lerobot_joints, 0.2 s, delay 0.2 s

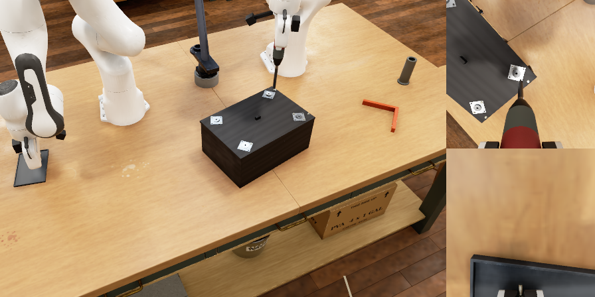R joints -53 18 -8 160 40 4 -186, 177 -688 24, 0 0 -100, 100 -6 0, 6. L joints 22 -32 18 147 13 64 -89, 339 106 341, -2 -3 -100, -86 51 0, 36. Camera 1279 -528 998, -64 30 -71, 43 91 0
{"right_j1.pos": -52.6, "right_j2.pos": 17.8, "right_j3.pos": -8.2, "right_j4.pos": 159.6, "right_j5.pos": 39.7, "right_j6.pos": 3.7, "right_j7.pos": -186.3, "right_grip.pos": 8, "left_j1.pos": 21.6, "left_j2.pos": -32.4, "left_j3.pos": 18.1, "left_j4.pos": 147.4, "left_j5.pos": 13.1, "left_j6.pos": 64.1, "left_j7.pos": -88.9, "left_grip.pos": 44}

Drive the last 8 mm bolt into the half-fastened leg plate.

{"right_j1.pos": -53.3, "right_j2.pos": 19.6, "right_j3.pos": -8.4, "right_j4.pos": 157.3, "right_j5.pos": 39.0, "right_j6.pos": 4.2, "right_j7.pos": -186.5, "right_grip.pos": 5, "left_j1.pos": 21.6, "left_j2.pos": -32.5, "left_j3.pos": 18.0, "left_j4.pos": 147.3, "left_j5.pos": 13.1, "left_j6.pos": 64.3, "left_j7.pos": -88.9, "left_grip.pos": 0}
